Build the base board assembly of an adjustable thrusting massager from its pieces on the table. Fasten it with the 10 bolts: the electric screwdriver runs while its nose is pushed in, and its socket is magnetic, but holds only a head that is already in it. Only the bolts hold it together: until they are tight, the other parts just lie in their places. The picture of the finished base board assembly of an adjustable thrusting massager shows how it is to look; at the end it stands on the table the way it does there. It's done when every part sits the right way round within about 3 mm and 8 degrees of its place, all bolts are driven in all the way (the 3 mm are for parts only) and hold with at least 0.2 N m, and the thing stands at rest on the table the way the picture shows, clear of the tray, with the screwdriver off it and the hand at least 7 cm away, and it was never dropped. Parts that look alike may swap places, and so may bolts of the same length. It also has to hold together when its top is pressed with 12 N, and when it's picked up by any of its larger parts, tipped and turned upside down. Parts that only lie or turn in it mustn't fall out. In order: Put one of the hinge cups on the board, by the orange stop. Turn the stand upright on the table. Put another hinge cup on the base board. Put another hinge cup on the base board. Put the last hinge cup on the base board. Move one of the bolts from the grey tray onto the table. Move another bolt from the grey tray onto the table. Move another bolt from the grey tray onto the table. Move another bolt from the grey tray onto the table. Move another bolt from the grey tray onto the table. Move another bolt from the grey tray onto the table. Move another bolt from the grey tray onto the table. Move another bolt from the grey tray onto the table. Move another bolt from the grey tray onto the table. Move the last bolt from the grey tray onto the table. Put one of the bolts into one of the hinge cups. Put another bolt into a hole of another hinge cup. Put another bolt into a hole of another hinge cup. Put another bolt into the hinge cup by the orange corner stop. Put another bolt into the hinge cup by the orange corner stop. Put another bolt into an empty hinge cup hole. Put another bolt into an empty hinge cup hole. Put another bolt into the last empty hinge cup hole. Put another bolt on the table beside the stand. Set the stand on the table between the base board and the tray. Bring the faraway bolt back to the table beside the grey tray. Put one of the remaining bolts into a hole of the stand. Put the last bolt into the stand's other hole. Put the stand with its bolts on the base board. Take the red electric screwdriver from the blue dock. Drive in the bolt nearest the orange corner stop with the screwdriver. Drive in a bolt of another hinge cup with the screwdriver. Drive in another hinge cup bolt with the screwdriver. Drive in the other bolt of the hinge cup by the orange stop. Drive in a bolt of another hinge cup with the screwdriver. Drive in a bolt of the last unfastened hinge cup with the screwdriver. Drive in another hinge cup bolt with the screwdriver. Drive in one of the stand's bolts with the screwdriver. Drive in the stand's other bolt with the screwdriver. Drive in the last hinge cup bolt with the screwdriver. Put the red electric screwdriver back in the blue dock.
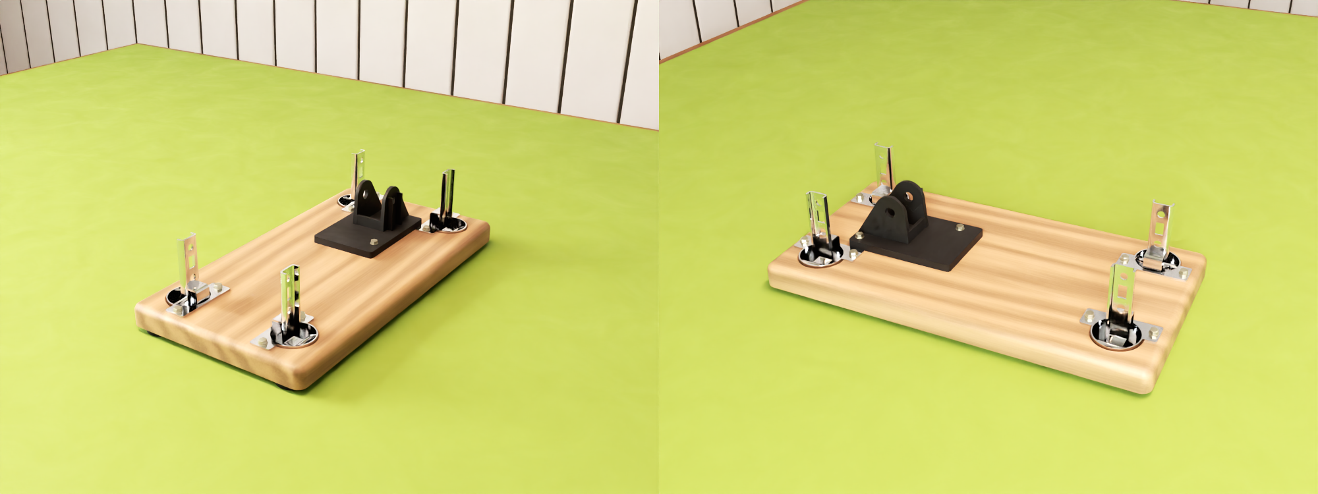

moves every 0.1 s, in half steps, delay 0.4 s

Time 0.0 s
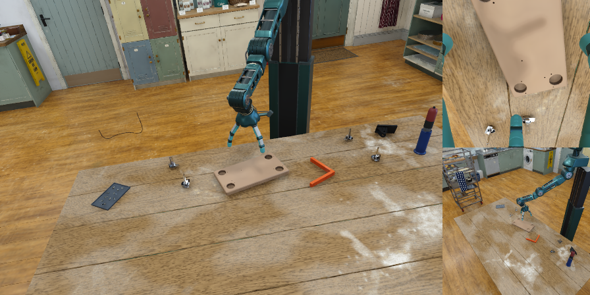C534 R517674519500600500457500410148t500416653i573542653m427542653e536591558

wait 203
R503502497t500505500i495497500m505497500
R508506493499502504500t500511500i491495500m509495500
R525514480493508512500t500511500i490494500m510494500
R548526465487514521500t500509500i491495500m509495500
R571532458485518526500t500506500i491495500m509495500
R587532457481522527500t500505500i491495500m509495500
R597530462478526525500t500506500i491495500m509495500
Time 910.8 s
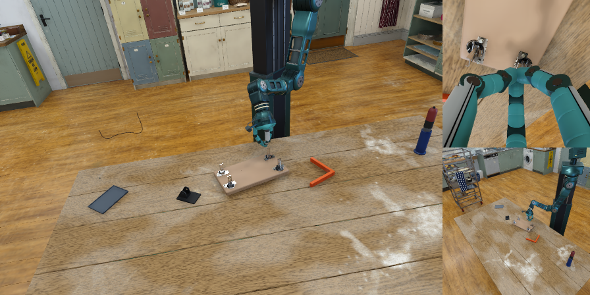C534 R533683525501600501482500598000t500495651i504503651m495503651e575639589

hold
hold
hold
hold
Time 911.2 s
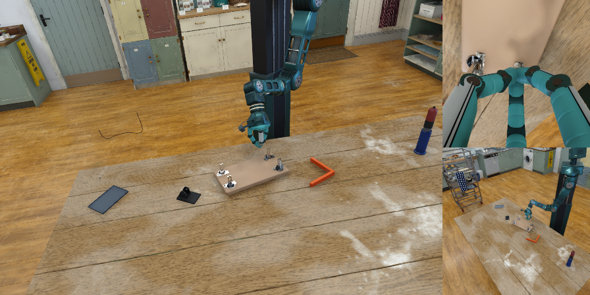C534 R528682524500600500488500599000t500495651i504503651m495503651e573638587

R500500500
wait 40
B500500501
R502500499 B497500504
R507500496500498500500 B491500512
R515500493500496500500 B484500523
R524498491500494500500 B477499535
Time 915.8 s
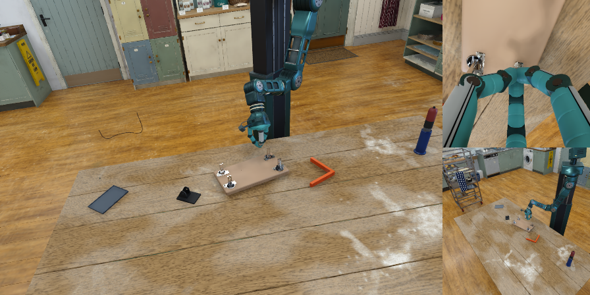C534 R528682524500600500487500599000t500495651i504503651m495503651e573638587

R531498491500490500500 B471498546
R533500490499490498500 B465498555
R533500490499492498500 B460497561
R527500492500492500500 B455496568
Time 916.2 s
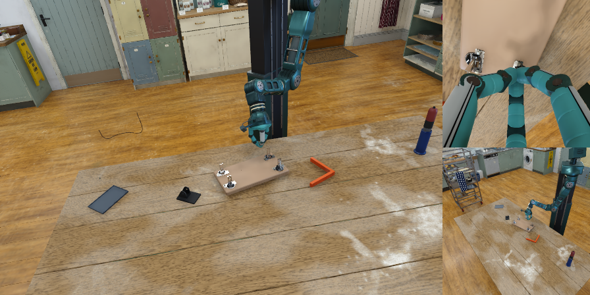C534 R530682525499600500483500599000t500495651i504503651m495503651e571638589

R522500496500492500500 B450495572
R516500499 B445494575
R513500500499496498500 B442494578
R508500500 B439493579
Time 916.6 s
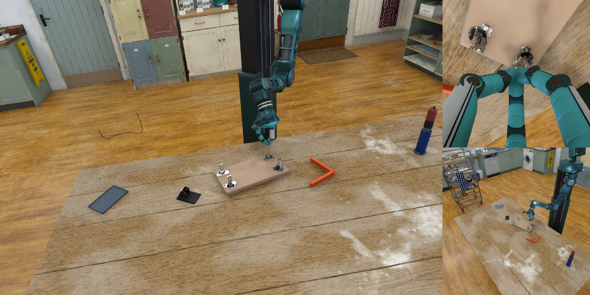C534 R539682528500600500463500593000t500495651i504503651m495503651e567638598

R506500500 B436493581
R506500500500498500500 B434493581
B433493581
B433492581
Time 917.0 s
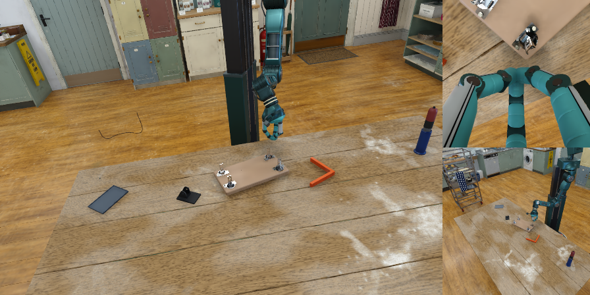C534 R546682537500600500440500580000t500495651i504503651m495503651e555638611

B433493579
R497502497 B434493576
R494502495500502500500 B436493575
R496500495 B437494574
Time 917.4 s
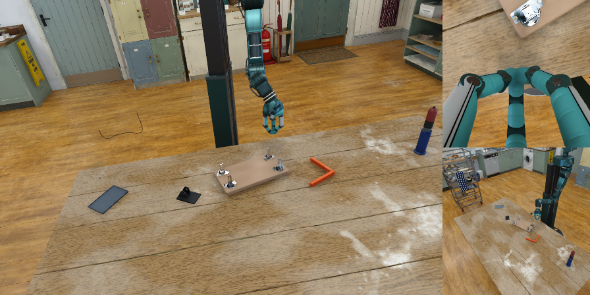C534 R547682549500600500421500561000t500495651i504503651m495503651e536639623

R494500495500502500500 B440494569
R491500492500502500500 B443495566
R491502490500504500500 B447495560
R492502488500504500500 B451496555
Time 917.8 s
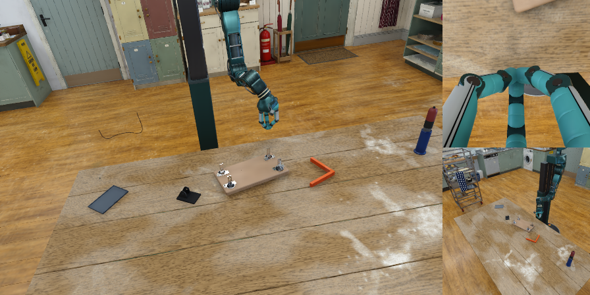C534 R542682560500600499409500541000t500495651i504503651m495503651e514639630

R490502488501504502500 B456496548
R487500485501506502500 B462497541
R486500481500506500500 B467498533
R486500481500506500500 B473498525
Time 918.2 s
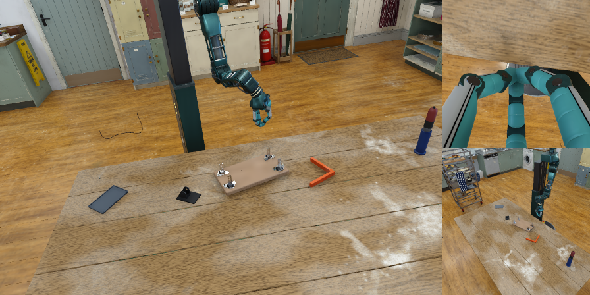C534 R534682567500600499403501522000t500495651i504503651m495503651e493638630

R486500481500508500500 B479499518
R486502481500508500500 B485499511
R486502481500506500500 B491499505
R487500483501506502500 B496499500
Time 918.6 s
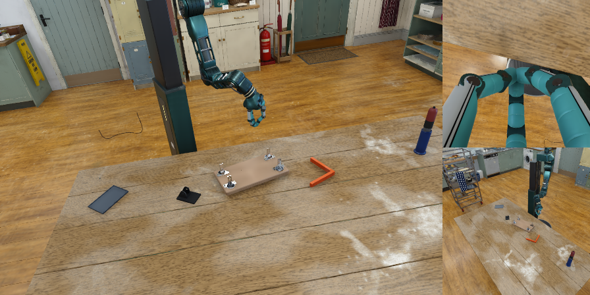C534 R527682568500600500401500512000t500495651i504503651m495503651e478638627

R489498485499506502500 B495499493
R487500485498506501500 B487499483
R479500479500508500500 B477500470
R466498471501510498500 B468501454
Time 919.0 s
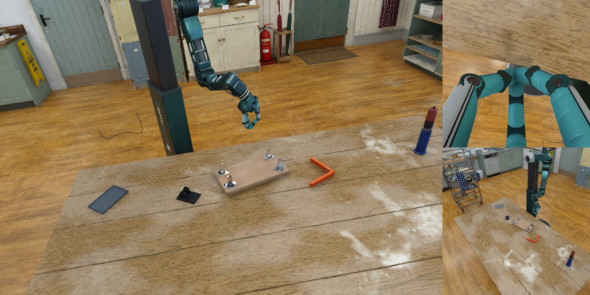C534 R521682564500600500401500514000t500495651i504503651m495503651e472638623

R457498463501512498500 B460502441
R461500468500512500500 B453503433
R468500476500510500500 B448504425
R474498485500508500500 B443505420
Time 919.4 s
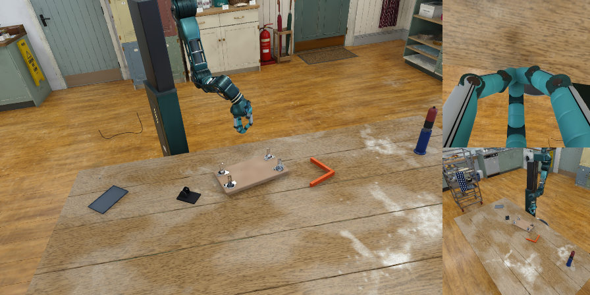C534 R508682553499600500403499524000t500495651i504503651m495503651e466637618

R478498490498506501500 B438506417
R481498493498504501500 B435506415
R487500498 B434507415
B435507416
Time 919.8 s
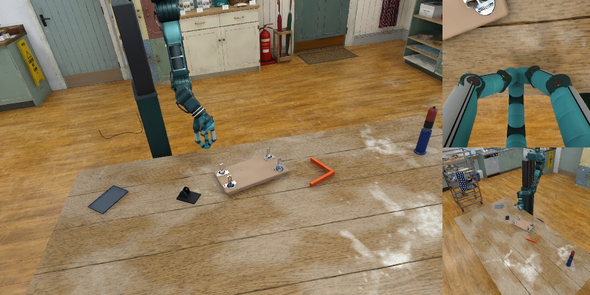C534 R464682528500600500412500548000t500495651i504503651m495503651e443637603

R501498504 B436507421
R511498507 B438506426
R515498508500498500500 B442506432
R518500505500494500500 B448505438
